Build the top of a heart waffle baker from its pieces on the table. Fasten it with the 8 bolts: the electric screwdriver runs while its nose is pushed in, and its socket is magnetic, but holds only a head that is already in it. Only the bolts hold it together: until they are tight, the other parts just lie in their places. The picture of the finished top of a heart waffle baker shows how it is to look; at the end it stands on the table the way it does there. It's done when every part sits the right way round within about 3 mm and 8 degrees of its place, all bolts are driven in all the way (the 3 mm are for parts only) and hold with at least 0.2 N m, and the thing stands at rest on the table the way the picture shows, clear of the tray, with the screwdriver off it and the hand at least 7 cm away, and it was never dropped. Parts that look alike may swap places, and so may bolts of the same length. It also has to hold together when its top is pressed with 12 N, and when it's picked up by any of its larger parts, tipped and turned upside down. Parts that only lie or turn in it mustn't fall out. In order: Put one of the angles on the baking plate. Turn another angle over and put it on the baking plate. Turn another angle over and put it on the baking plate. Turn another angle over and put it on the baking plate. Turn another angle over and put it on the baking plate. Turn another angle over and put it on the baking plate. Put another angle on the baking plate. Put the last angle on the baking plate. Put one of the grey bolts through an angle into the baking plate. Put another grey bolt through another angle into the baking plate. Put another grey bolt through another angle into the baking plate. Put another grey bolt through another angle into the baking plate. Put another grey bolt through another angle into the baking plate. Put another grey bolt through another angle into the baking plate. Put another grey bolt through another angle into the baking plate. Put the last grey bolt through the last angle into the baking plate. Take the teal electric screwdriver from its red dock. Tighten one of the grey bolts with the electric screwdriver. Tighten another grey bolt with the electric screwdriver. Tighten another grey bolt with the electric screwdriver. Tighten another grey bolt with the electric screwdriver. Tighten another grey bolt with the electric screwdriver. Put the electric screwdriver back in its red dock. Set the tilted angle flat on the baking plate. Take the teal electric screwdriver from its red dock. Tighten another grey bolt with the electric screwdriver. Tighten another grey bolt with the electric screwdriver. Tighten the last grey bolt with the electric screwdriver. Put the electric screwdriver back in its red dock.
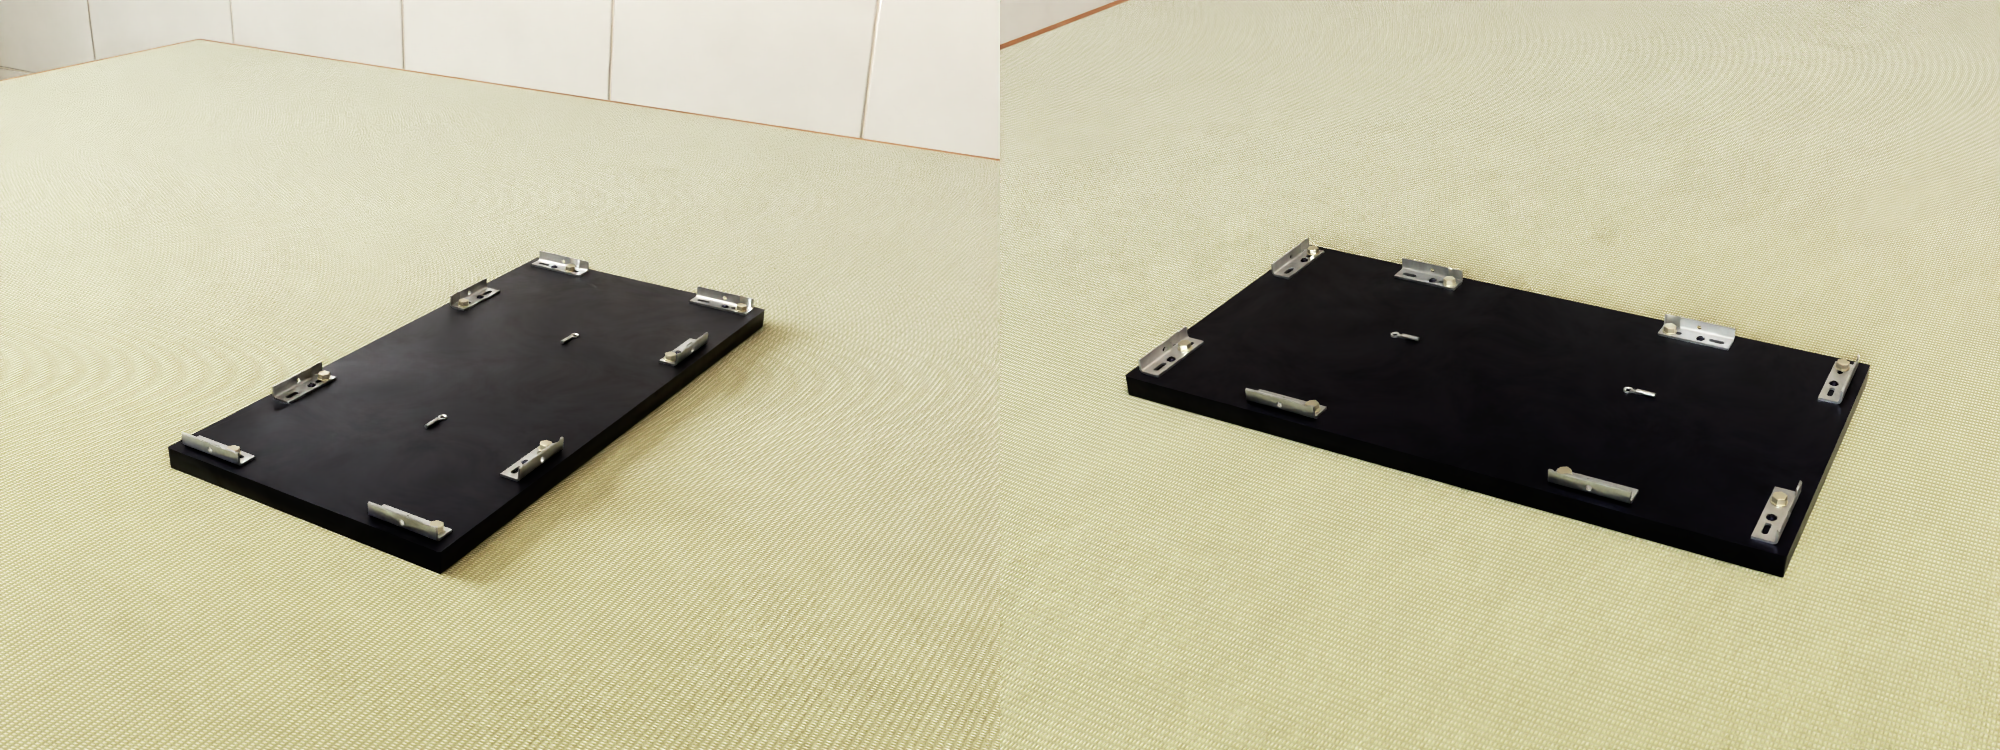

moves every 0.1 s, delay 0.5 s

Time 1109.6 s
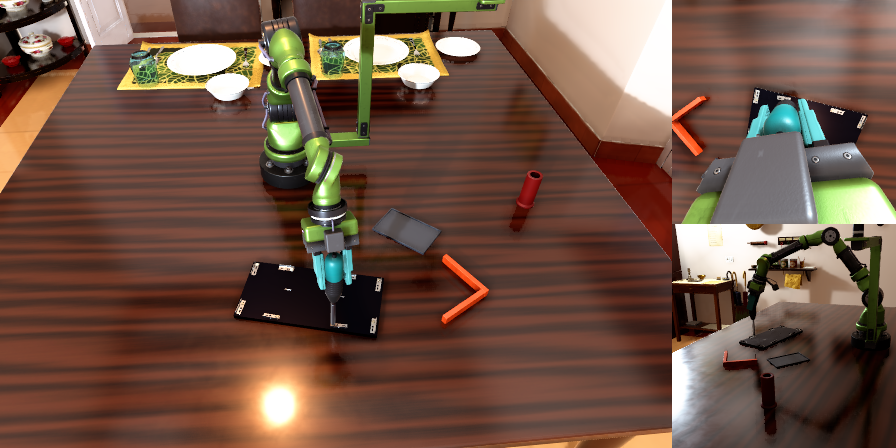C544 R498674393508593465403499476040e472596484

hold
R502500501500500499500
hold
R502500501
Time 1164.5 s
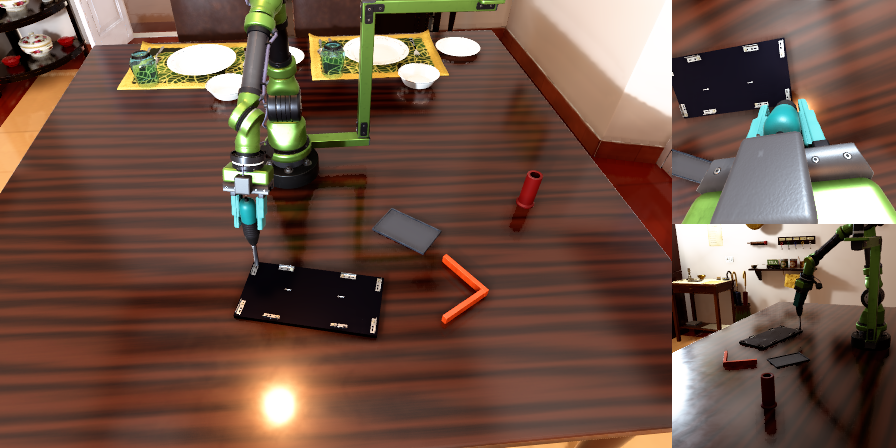C544 R453677434495594466401500513040e464582519

hold
R500504500500501500500
hold
R500505501
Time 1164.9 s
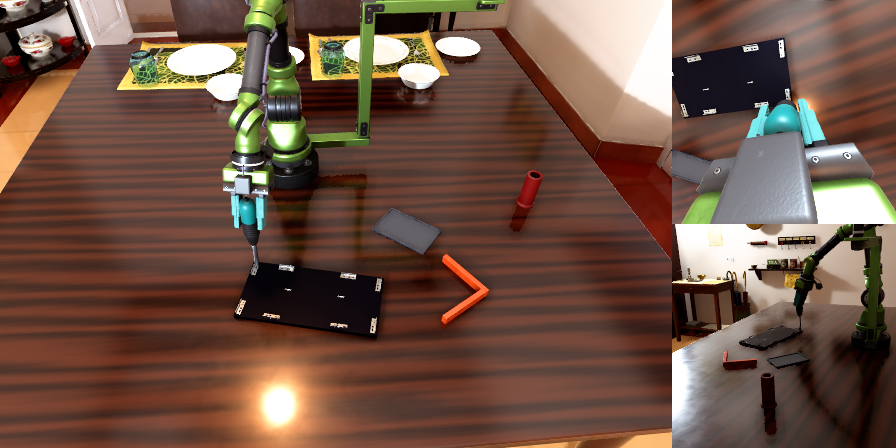C544 R453677434495594465401500513040e464582519

hold
hold
R500505500
hold
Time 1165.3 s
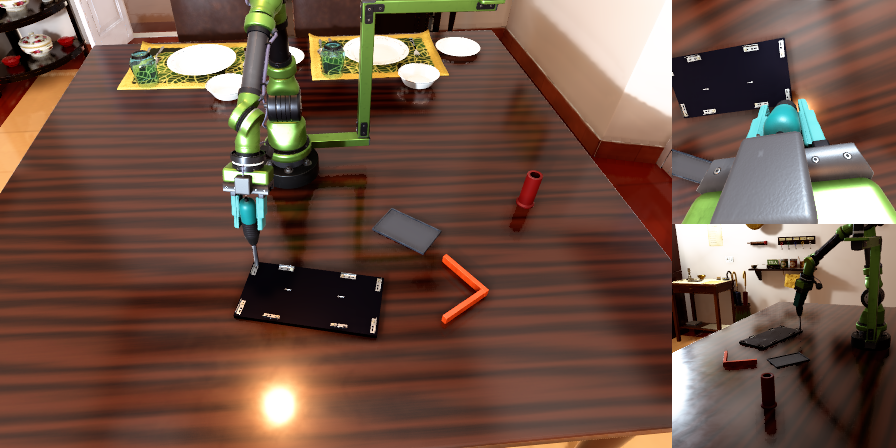C544 R453677434495594465401500513040e464582519

hold
hold
hold
hold
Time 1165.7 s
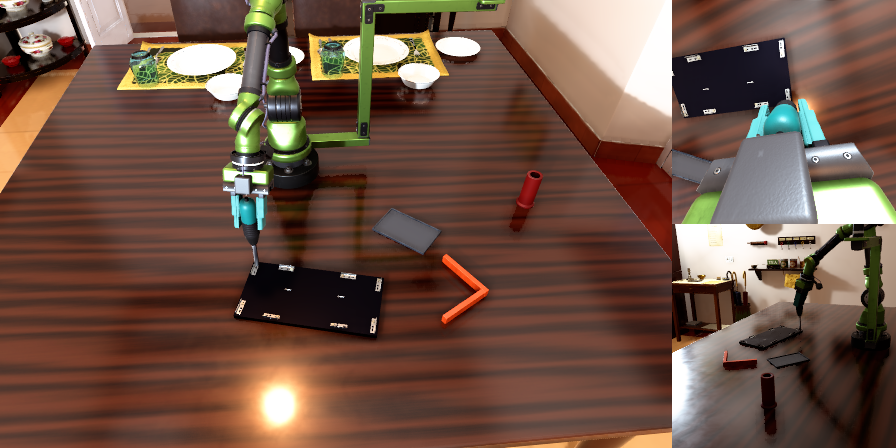C544 R453677434495594465401500513040e464582519

hold
hold
hold
hold
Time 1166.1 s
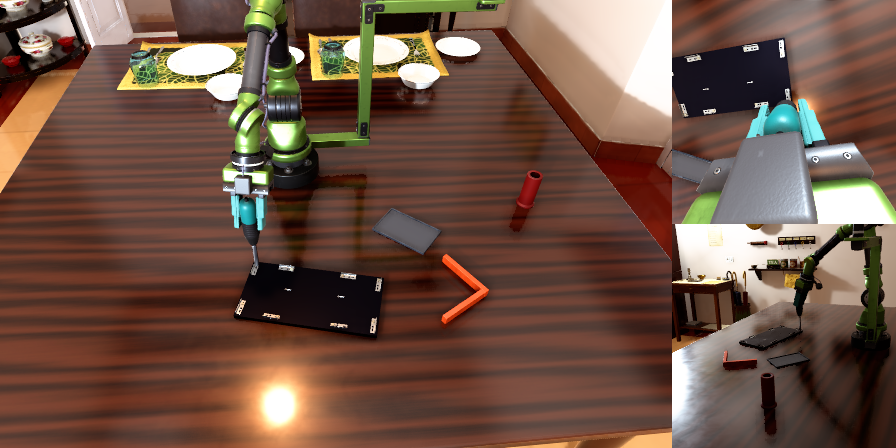C544 R453677434495594465401500513040e464582519

hold
hold
hold
hold
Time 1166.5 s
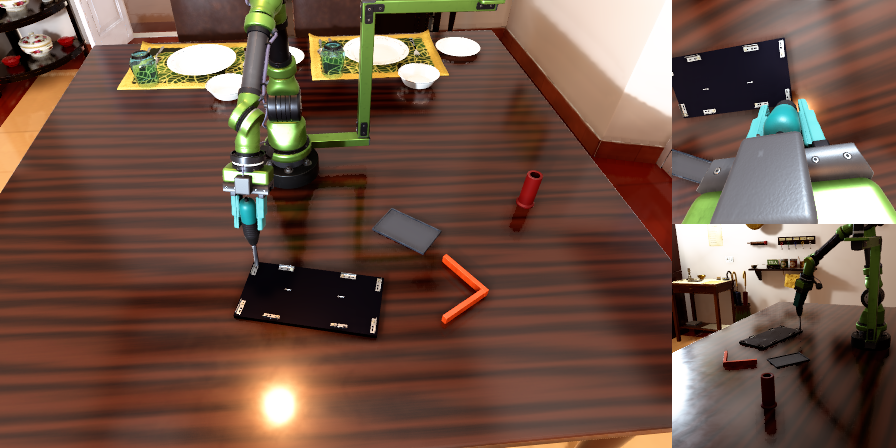C544 R453677434495594465401500513040e464582519

hold
hold
hold
hold
